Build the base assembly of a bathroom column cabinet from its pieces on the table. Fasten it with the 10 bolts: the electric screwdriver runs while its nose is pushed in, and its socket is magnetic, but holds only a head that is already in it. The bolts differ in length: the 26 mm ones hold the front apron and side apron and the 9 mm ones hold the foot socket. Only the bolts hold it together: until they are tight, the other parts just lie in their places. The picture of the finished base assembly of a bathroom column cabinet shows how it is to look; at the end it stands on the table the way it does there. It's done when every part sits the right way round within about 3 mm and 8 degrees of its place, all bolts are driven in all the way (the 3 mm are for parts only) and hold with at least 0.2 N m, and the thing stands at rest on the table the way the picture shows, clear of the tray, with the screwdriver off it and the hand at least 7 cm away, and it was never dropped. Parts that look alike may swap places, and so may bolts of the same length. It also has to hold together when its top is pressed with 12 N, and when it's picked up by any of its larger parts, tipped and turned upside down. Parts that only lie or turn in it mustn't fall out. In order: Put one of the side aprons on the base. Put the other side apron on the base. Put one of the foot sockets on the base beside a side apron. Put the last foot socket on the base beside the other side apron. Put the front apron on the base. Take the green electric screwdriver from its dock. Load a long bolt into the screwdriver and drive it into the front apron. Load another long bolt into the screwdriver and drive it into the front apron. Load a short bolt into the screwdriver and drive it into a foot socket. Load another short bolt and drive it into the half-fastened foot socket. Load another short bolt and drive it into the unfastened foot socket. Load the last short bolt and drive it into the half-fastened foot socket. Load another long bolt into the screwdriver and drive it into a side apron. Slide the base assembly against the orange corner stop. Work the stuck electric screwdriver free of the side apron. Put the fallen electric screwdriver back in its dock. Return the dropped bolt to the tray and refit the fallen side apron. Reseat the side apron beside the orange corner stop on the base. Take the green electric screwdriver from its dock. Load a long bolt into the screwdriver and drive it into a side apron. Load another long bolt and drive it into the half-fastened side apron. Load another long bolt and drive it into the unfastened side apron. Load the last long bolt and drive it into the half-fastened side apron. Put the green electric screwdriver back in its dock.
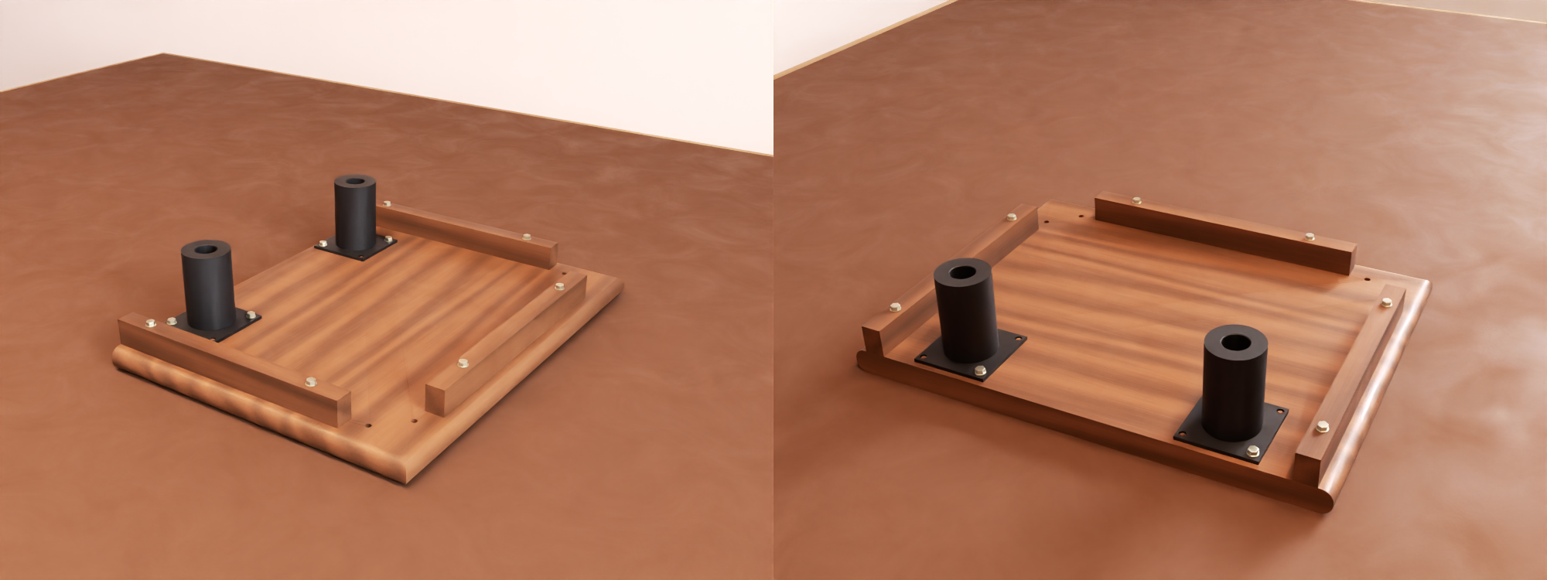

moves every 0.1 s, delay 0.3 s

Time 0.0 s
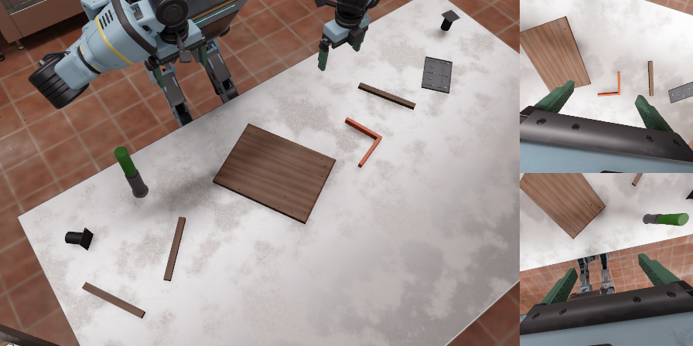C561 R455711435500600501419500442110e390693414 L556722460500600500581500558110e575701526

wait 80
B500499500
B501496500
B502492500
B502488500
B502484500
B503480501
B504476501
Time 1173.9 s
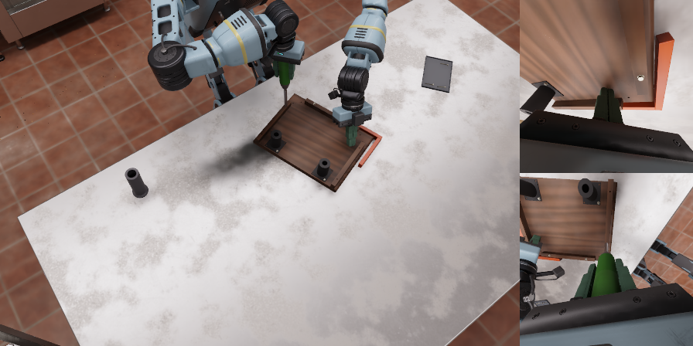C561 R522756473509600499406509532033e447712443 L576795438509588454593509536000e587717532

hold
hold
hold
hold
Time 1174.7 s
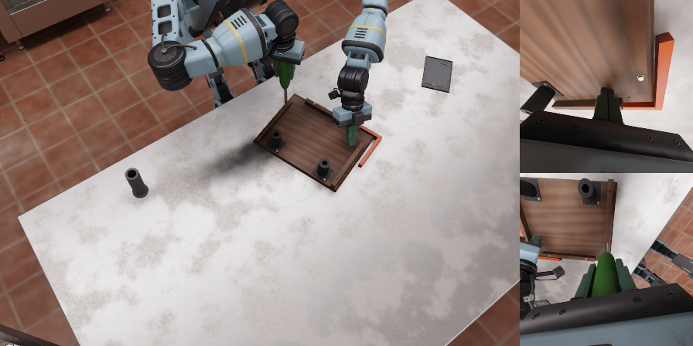C561 R522756473509600499406509532033e447712443 L576795438509588454593509536000e587717532

hold
hold
hold
hold
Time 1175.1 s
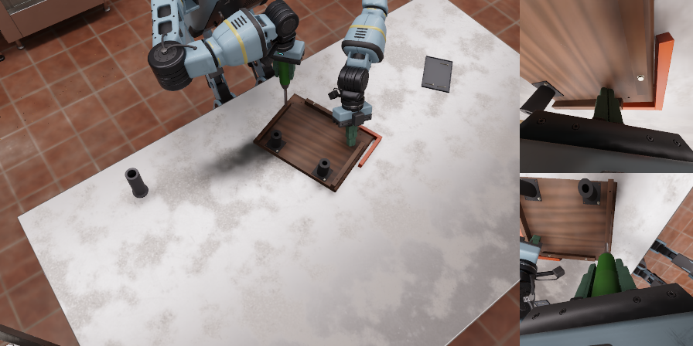C561 R522756474509600499406509532033e447712443 L576795438509588454593509536000e587717532

hold
hold
hold
hold
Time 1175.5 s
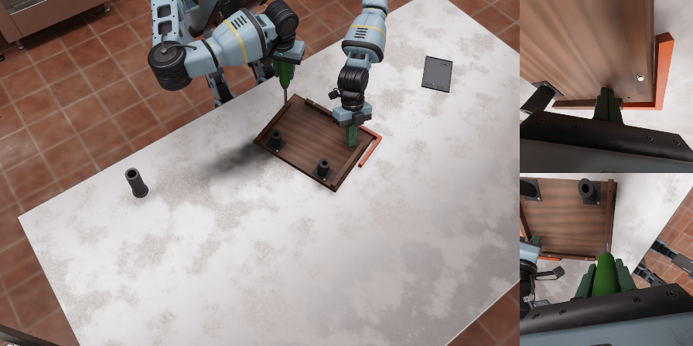C561 R522756473509600499406509532033e447712443 L576795438509588454593509536000e587717532

hold
hold
hold
hold
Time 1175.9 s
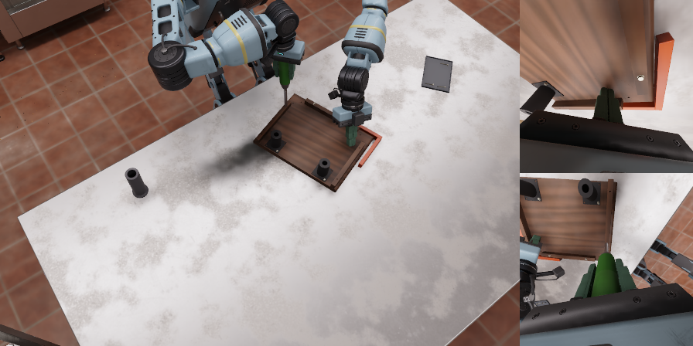C561 R522756473509600499406509532033e447712443 L576795438509588454593509536000e587717532

hold
hold
hold
hold
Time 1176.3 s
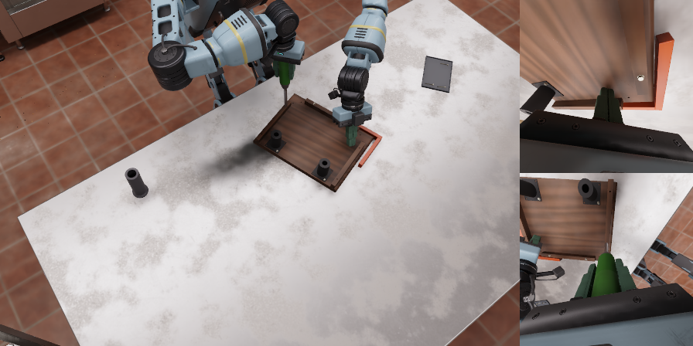C561 R522756473509600499406509532033e447712443 L576795438509588454593509536000e587717532

hold
hold
hold
hold
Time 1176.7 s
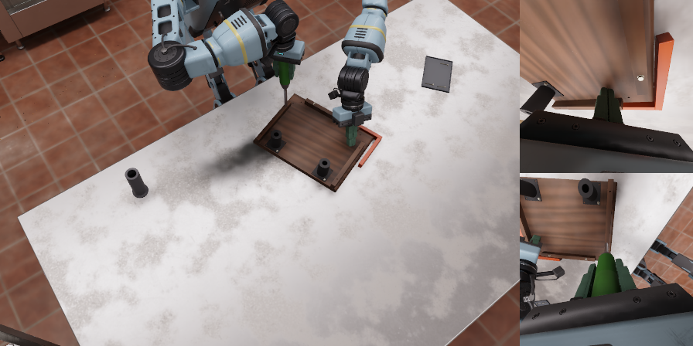C561 R522756473509600499406509532033e447712443 L576795438509588454593509536000e587717532

hold
hold
hold
hold
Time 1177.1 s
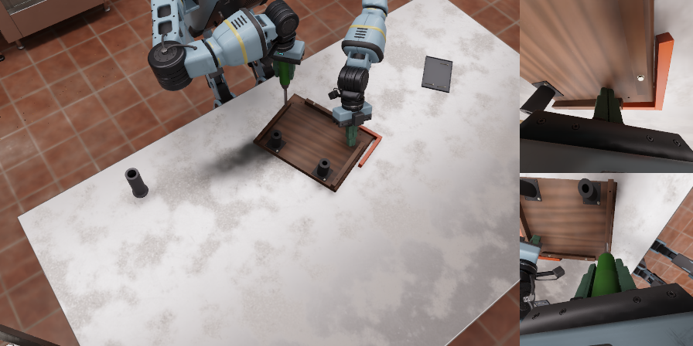C561 R522756473509600499406509532033e447712443 L576795438509588454593509536000e587717532

hold
hold
hold
hold
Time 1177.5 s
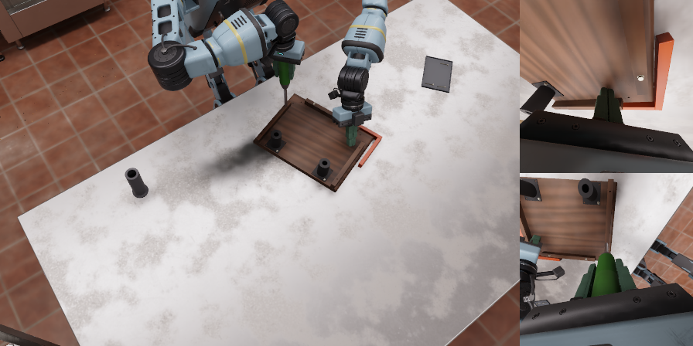C561 R522756474509600499406509532033e447712443 L576795438509588454593509536000e587717532

hold
hold
hold
hold
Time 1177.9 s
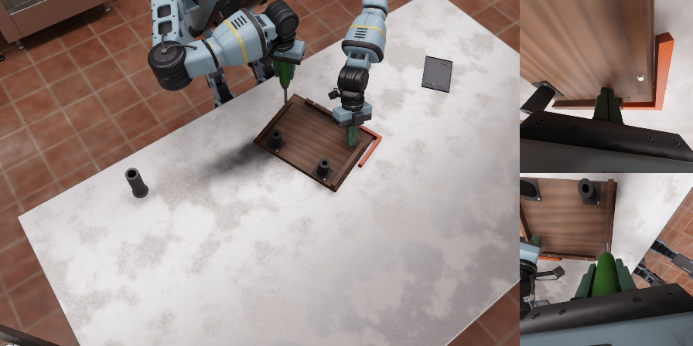C561 R522756474509600499406509532033e447712443 L576795438509588454593509536000e587717532

hold
hold
hold
hold
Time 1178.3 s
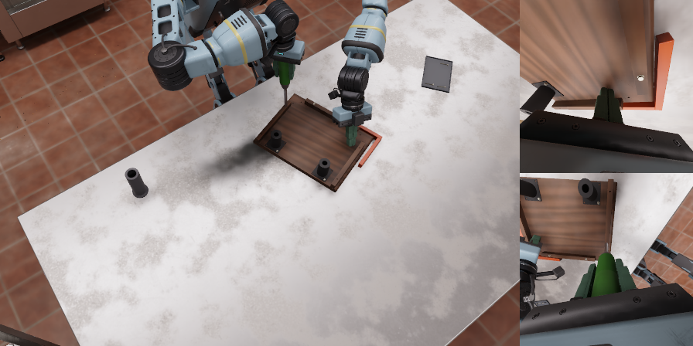C561 R522756474509600499406509532033e447712443 L576795438509588454593509536000e587717532

hold
hold
hold
hold
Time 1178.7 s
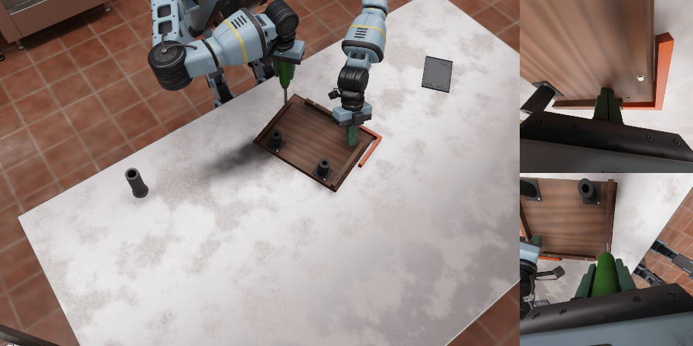C561 R522756474509600499406509532033e447712443 L576795438509588454593509536000e587717532

hold
hold
hold
hold
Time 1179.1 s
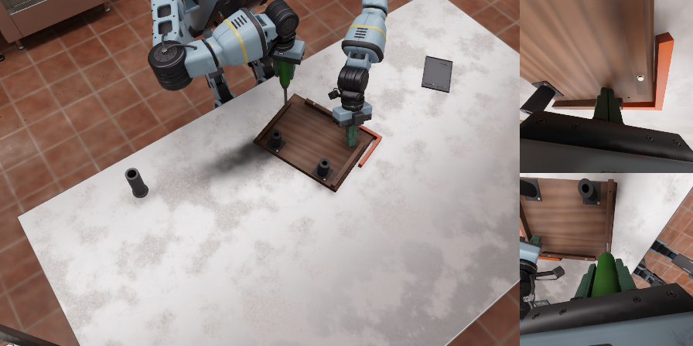C561 R522756474509600499406509532033e447712443 L576795438509588454593509536000e587717532

hold
hold
hold
hold
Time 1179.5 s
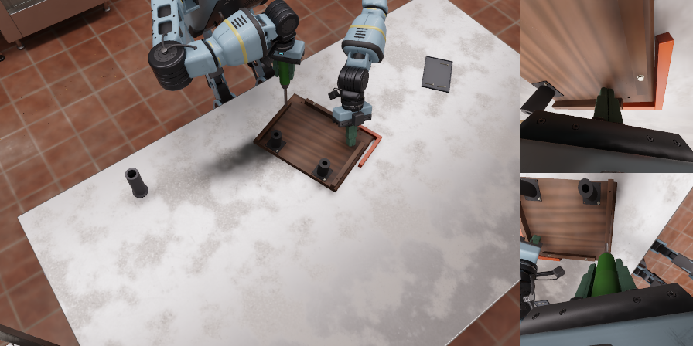C561 R522756474509600499406509532033e447712443 L576795438509588454593509536000e587717532

hold
hold
hold
hold
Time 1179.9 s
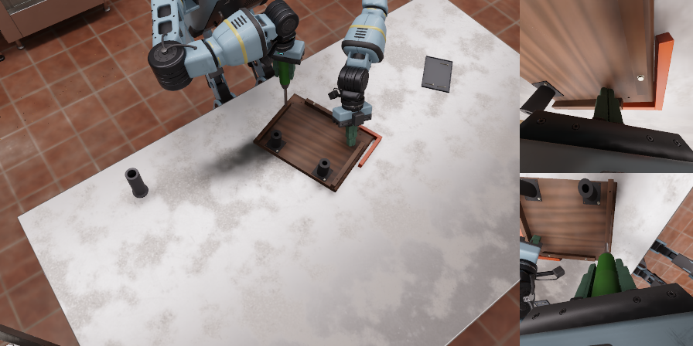C561 R522756474509600499406509532033e447712443 L576795438509588454593509536000e587717532

hold
hold
hold
hold
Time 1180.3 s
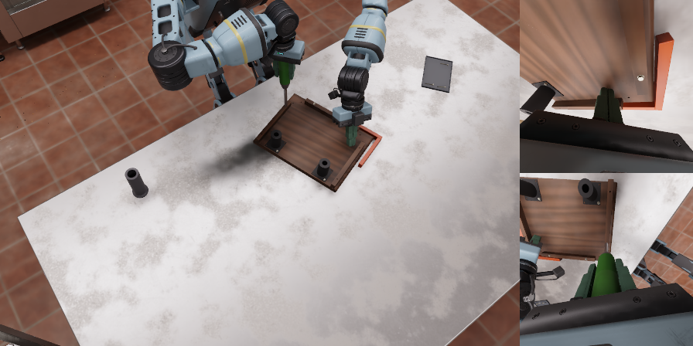C561 R522756474509600499406509532033e447712443 L576795438509588454593509536000e587717532

hold
hold
hold
hold
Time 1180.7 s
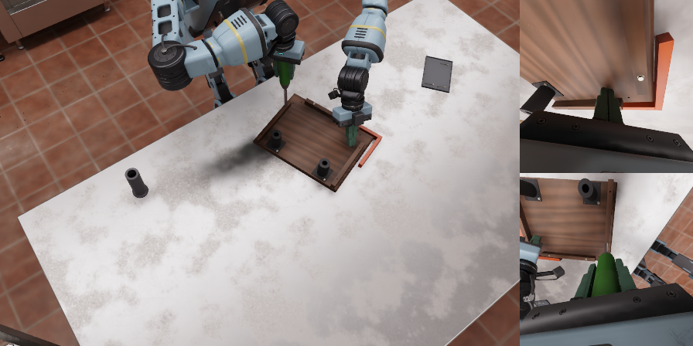C561 R522756474509600499406509532033e447712443 L576795438509588454593509536000e587717532

hold
hold
hold
hold
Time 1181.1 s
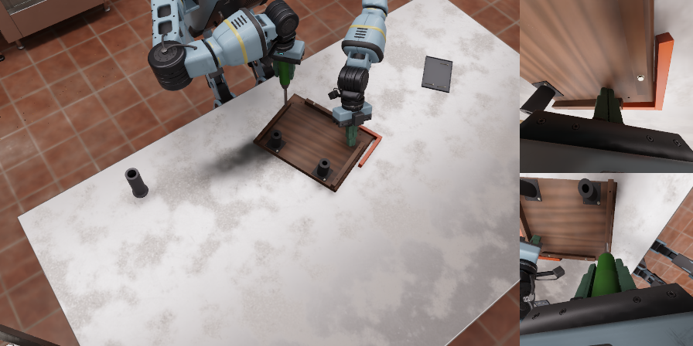C561 R522756474509600499406509532033e447712443 L576795438509588454593509536000e587717532

hold
hold
hold
hold
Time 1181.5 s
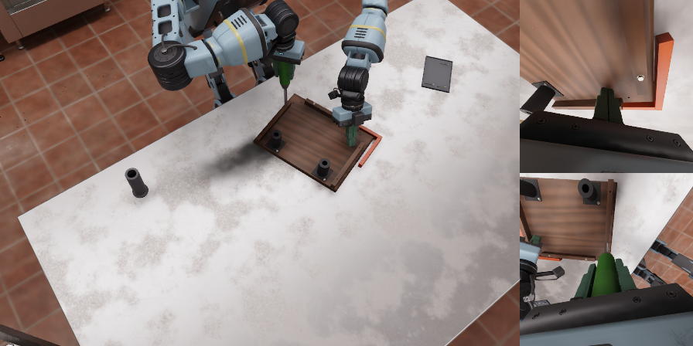C561 R522756474509600499406509532033e447712443 L576795438509588454593509536000e587717532

hold
hold
hold
hold
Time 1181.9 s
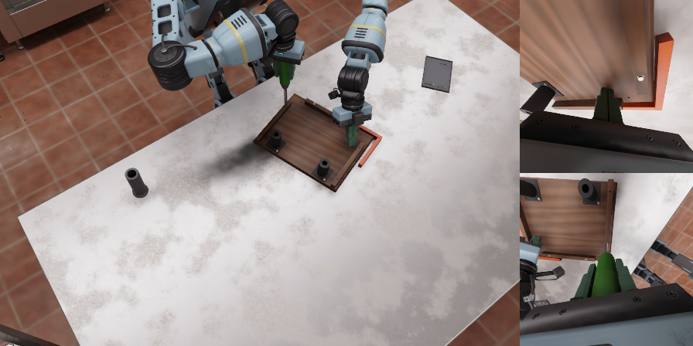C561 R522756474509600499406509532033e447712443 L576795438509588454593509536000e587717532

hold
R503501498498500496500
R504501498498499497500
R504501497498499497500
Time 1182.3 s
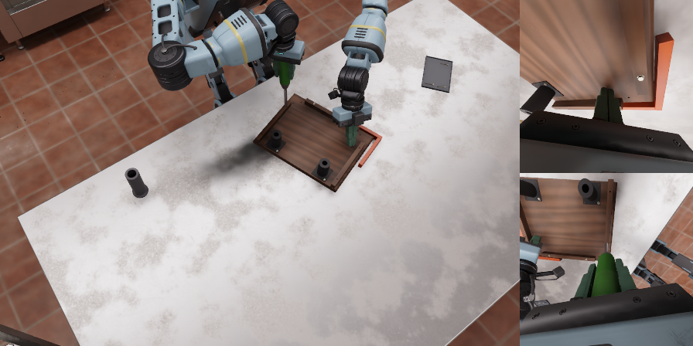C561 R522756474509600499406509532033e447712443 L576795438509588454593509536000e587717532

R504500497498500498500
R504500498498500499500
hold
hold
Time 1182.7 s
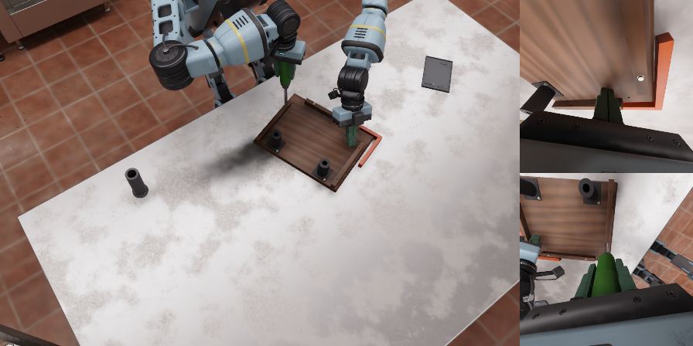C561 R522756473508600499405508531033e448712443 L576795438509588454593509536000e587717532

hold
hold
hold
hold
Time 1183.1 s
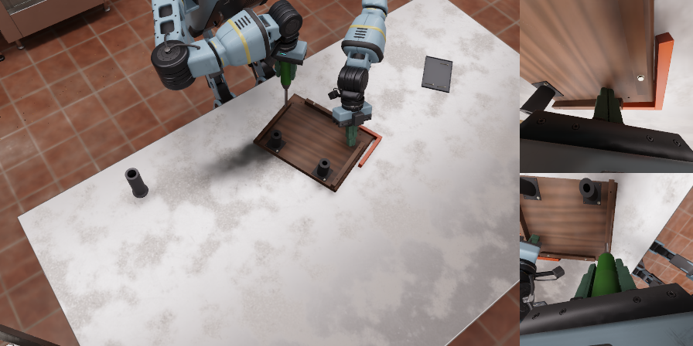C561 R523756473507600499405507531033e449712443 L576795438509588454593509536000e587717532

L499503499
L499504499
L500505499
L500507499
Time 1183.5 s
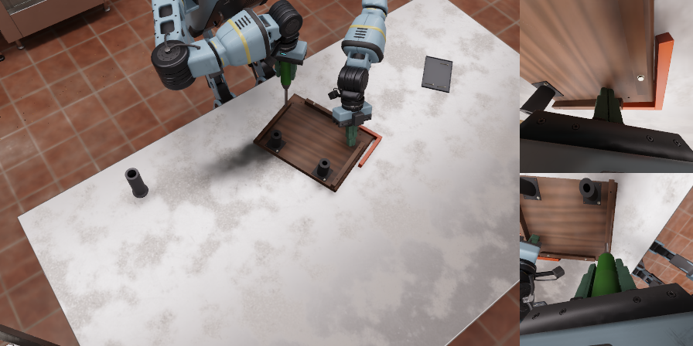C561 R523756473507600499405507531033e449712443 L576795438509588454593509536000e587717532

L500508499
L500510498
hold
hold
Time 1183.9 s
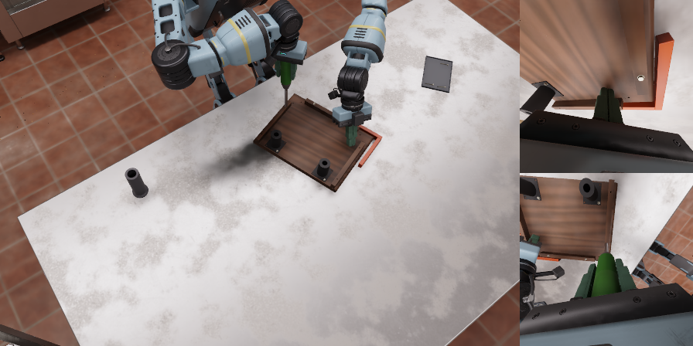C561 R523756473507600499405507531033e449712443 L576795438509588454593509536000e587717532

hold
hold
hold
hold
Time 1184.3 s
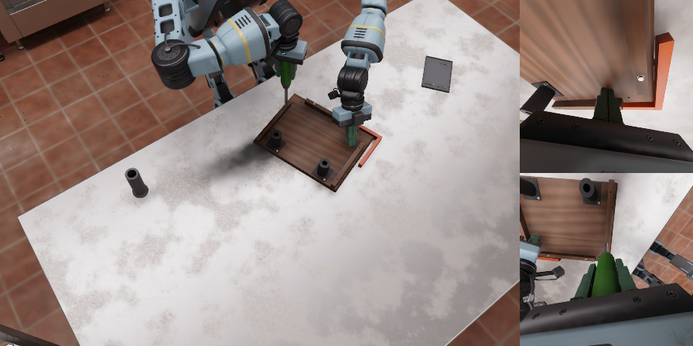C561 R523756474507600499405507531033e449712443 L576795438510588454593509536000e587717532

hold
hold
hold
hold
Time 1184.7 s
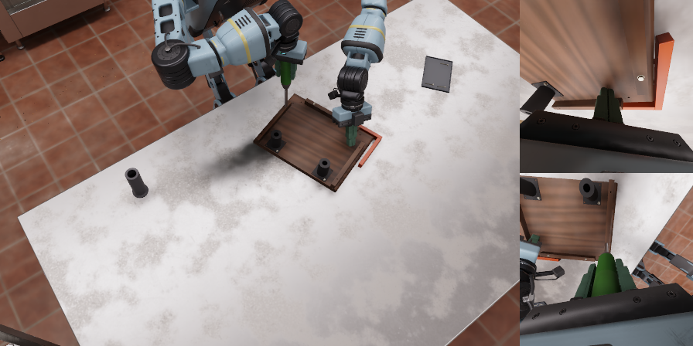C561 R523756474507600499405507531033e449712443 L576795438510588454593509536000e587717532

hold
hold
hold
hold
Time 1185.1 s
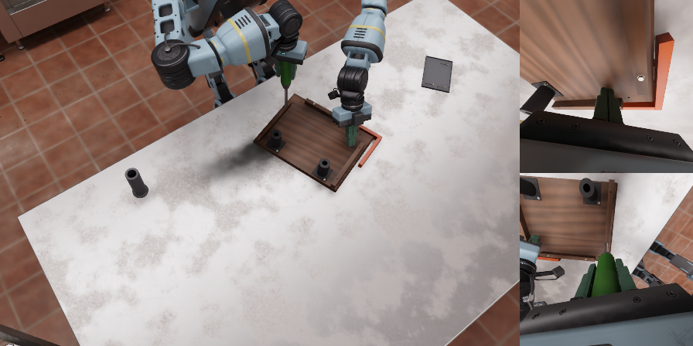C561 R523756474507600499405507531033e449712443 L576795438510588454593509536000e587717532

hold
hold
hold
L499512499
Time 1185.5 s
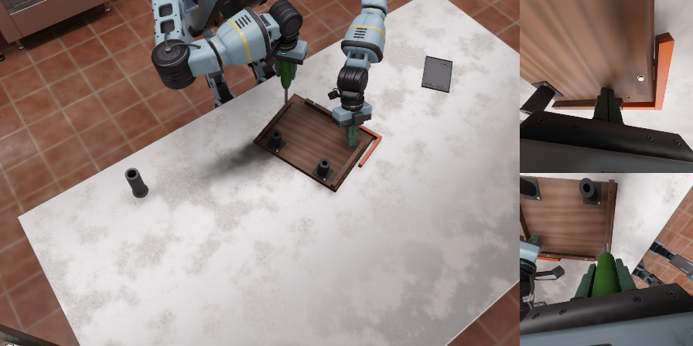C561 R523756474507600499405507531033e449712443 L576795438510588454593509536000e587717532

L499513499
L500515499
L500516499
L500518499
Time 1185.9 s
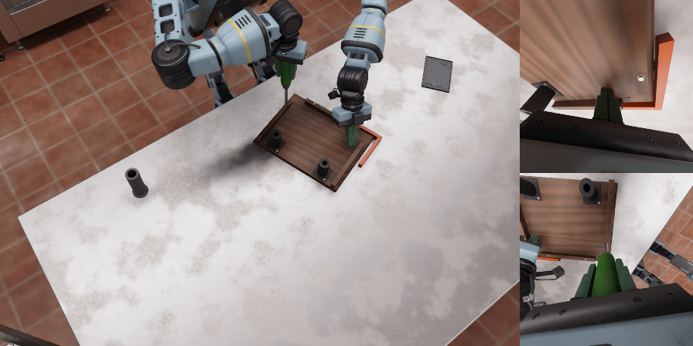C561 R523756474507600499405507531033e449712443 L576795438510588454593509536000e587717532

L499519499
hold
R502500497498500497500
R502500497498500496500
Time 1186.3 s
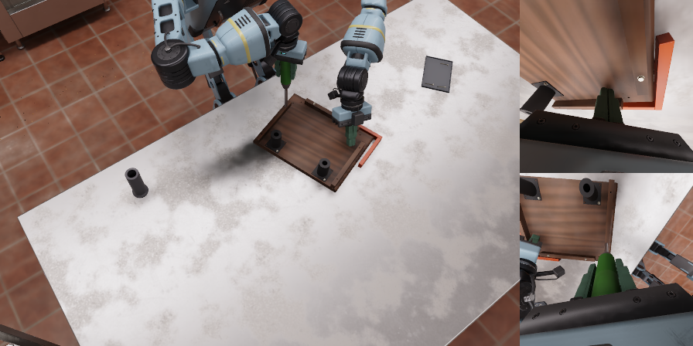C561 R523756474507600498405507531033e449712443 L576795438510588453593509536000e587717532

hold
R502500496497500496500
hold
R503500496
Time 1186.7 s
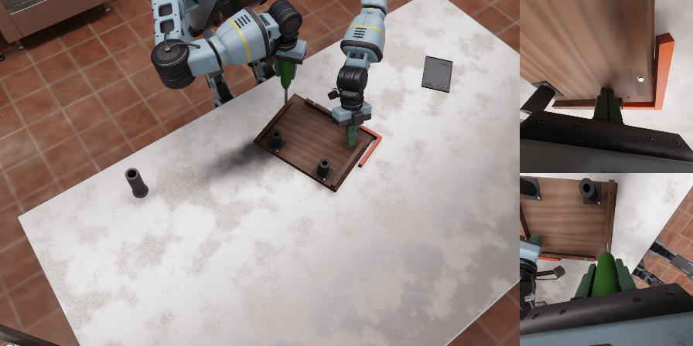C561 R522756474507600498405507531033e449712443 L576795438510588453593509536000e587717532

hold
hold
hold
hold
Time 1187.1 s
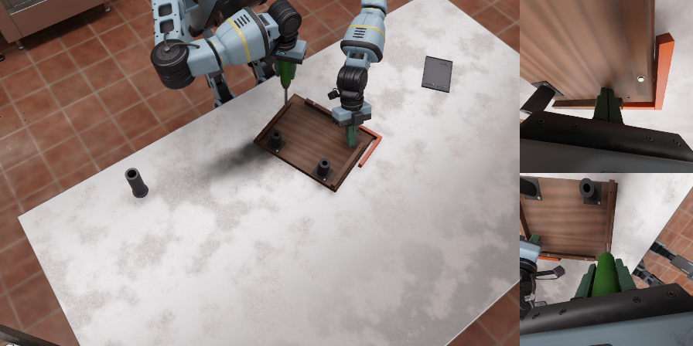C561 R522756474507600498405508531033e449712443 L576795438510588453593509536000e587717532

hold
hold
hold
hold
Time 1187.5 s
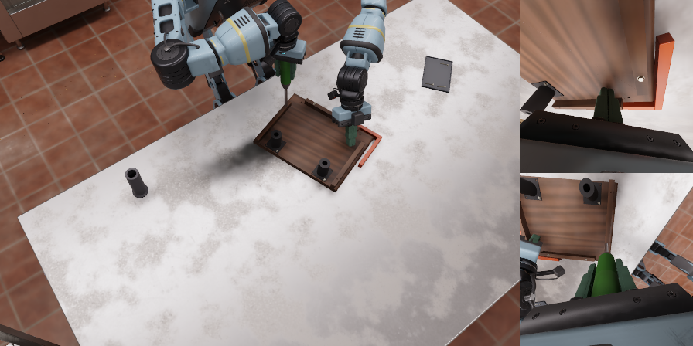C561 R522756474507600498405508531033e449712443 L576795438510588453593508536000e587717532

hold
hold
hold
hold
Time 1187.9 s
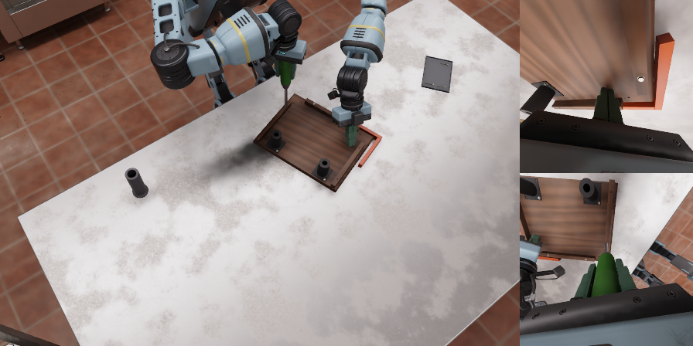C561 R522756474507600498405508531033e449712443 L576795438510588453593508536000e587717532

hold
L499520499
L500521499
L500522499
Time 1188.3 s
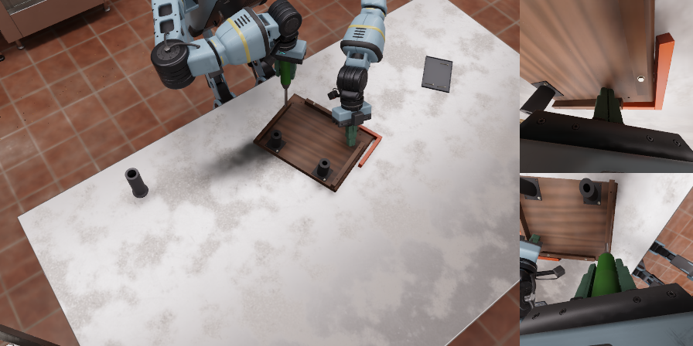C561 R522756474507600498405507531033e449712443 L576795438510588453593509536000e587717532

L500523499
hold
hold
R503500496498500496500
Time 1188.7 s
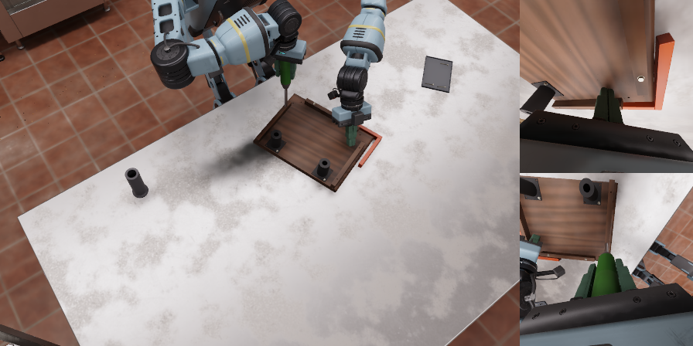C561 R522756474507600498405508531033e449712443 L576795438510588453593509536000e587717532

hold
hold
hold
hold
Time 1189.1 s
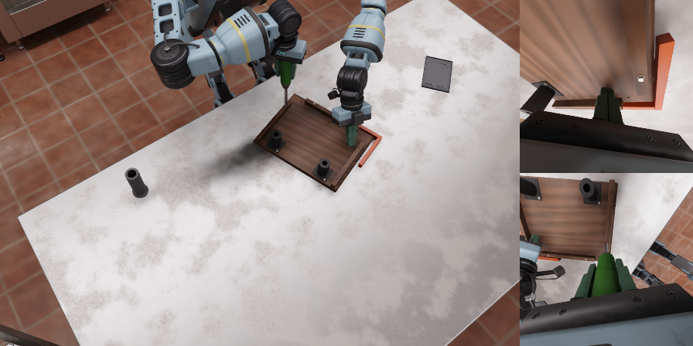C561 R522756474507600498405508531033e449712443 L576795438510588453593509536000e587717532

hold
hold
hold
hold
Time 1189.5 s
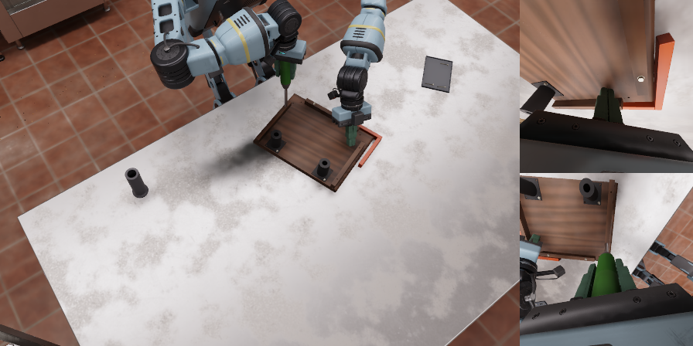C561 R522756474507600498405508531033e449712443 L576795438510588453593509536000e587717532

hold
hold
hold
hold
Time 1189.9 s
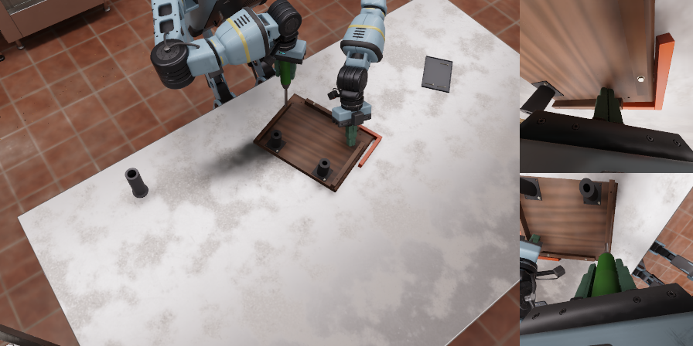C561 R522756474507600498405508531033e449712443 L576795438510588453593509536000e587717532

hold
hold
hold
hold
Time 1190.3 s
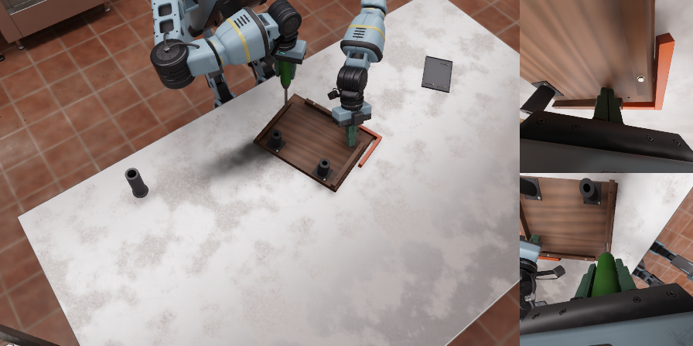C561 R522756474507600498405508531033e449712443 L576795438510588453593509536000e587717532

hold
hold
hold
hold
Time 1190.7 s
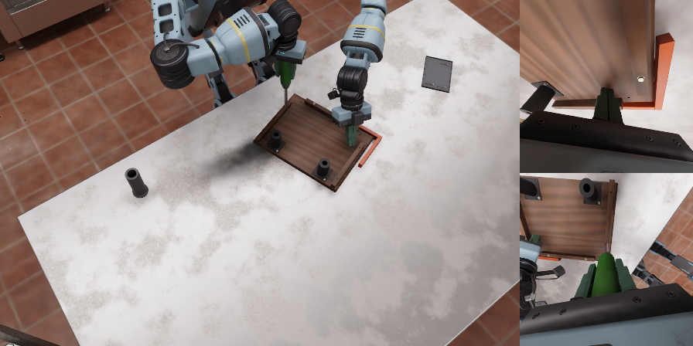C561 R522756474507600498405508531033e449712443 L576795438510588453593509536000e587717532

hold
hold
hold
hold
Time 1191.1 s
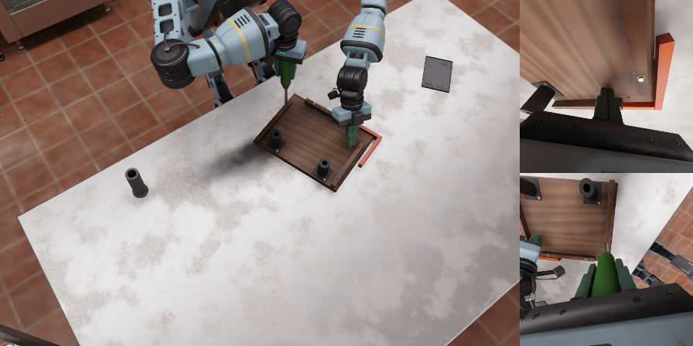C561 R522756474507600498405508531033e449712443 L576795438510588453593509536000e587717532

hold
hold
hold
hold
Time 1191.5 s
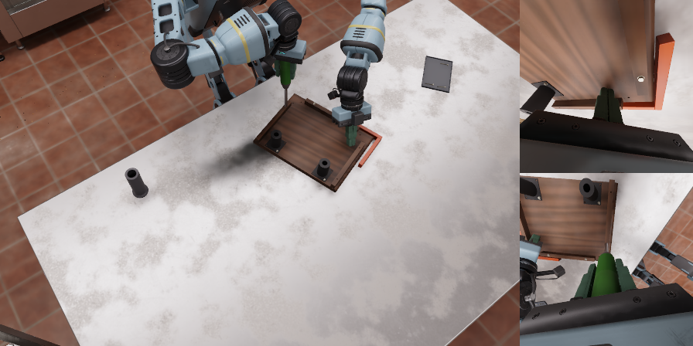C561 R522756474507600498405508531033e449712443 L576795438510588453593509536000e587717532

hold
hold
R502501497497500495500
R501501498497500494500
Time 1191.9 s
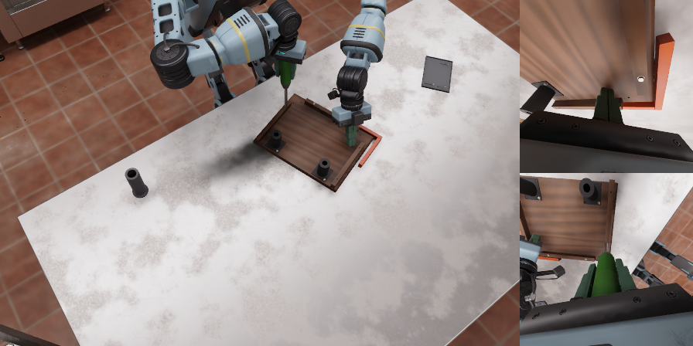C561 R522756474507600498405508531033e449712443 L576795438510588453593509536000e587717532

R500501498497500493500
R500501498496500492500
R500501497
R500501497497500492500
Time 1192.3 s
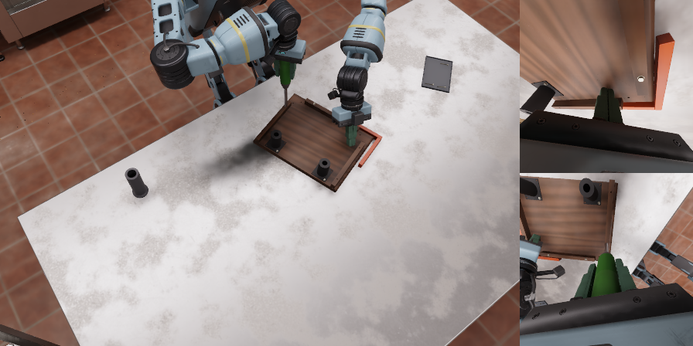C561 R522756474508600498405509531033e448712443 L576795438510588453593509536000e587717532

R499501497496500491500
R499501497496500491500
R499501497496500491500
R499501497496500490500
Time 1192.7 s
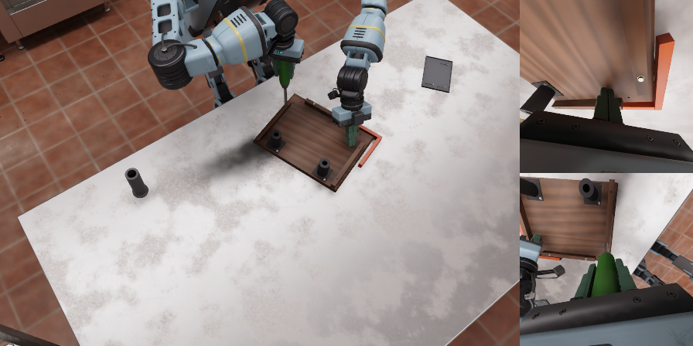C561 R521756474510599497405511531033e446712443 L576795438510588453593509536000e587717532

R499501497496500490500
R498501497496500490500
hold
hold
